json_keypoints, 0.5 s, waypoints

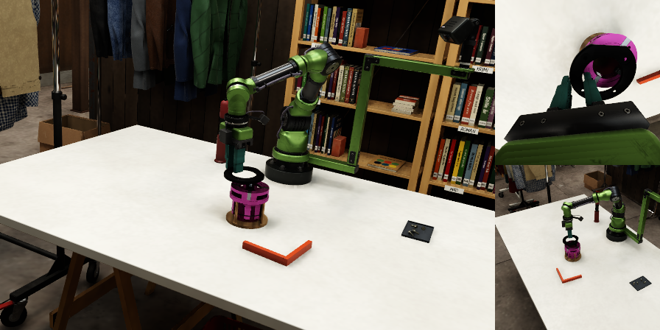R 404 -16 144, -5 2 -100, 41 91 -1, 26. Camera 1676 620 633, -86 -40 -32, -45 89 9
{"arm": {"points": [410.6, -18.4, 263.4, 394.5, -37.3, 143.7, 413.7, 4.8, 143.4]}}

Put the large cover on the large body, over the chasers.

{"arm": {"points": [414.6, 0.6, 249.3, 404.0, -6.0, 129.5, 411.1, 13.0, 129.6]}}
